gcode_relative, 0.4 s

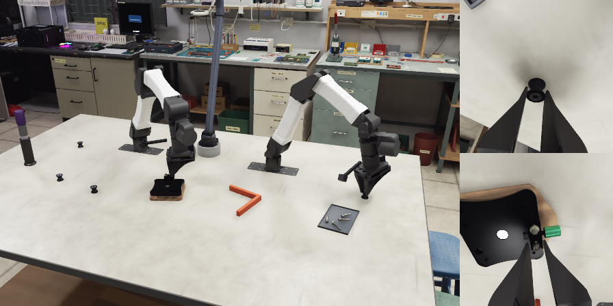R 323 -16 61, -7 4 -100, -93 -37 5, 19. L 181 657 28, -19 22 -96, -73 -68 -1, 24. Camera 1578 656 777, -86 -30 -41, -33 94 -1

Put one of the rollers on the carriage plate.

T1 G91 G1 X0.4 Y0.5 Z5.4 A0.6 B-0.5 C0.0 S18.9
T2 G91 G1 X-0.6 Y-1.8 Z6.4 A-0.9 B0.3 C-0.4 S19.4
